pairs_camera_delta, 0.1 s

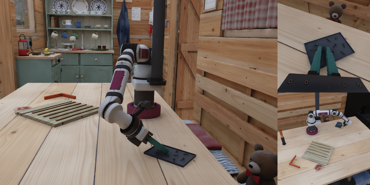R 83 190 856, 68 56 48, 44 21 -87, 13. Camera 1149, 2 -98 -22

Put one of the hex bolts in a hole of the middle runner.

position x=-1 y=+1 z=+1 rotation rx=-0.5 ry=-0.1 rz=+0.2 grip=-13
